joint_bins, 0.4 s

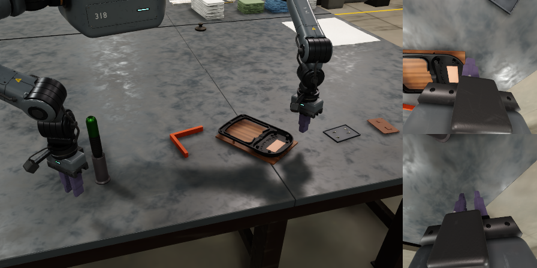R joints 79 57 -108 113 -67 -16 24, 380 -293 91, 0 0 -100, 86 51 0, 22. L joints 85 62 -116 87 -62 -5 -145, 448 474 77, -1 9 -100, 98 18 0, 0. Torso joints 455. Base. Camera 1174 -360 758, -72 42 -56, 50 87 0

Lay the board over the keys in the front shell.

128 129 128 129 128 128 127 60 127 128 128 129 128 127 129 0 128 183 196 128
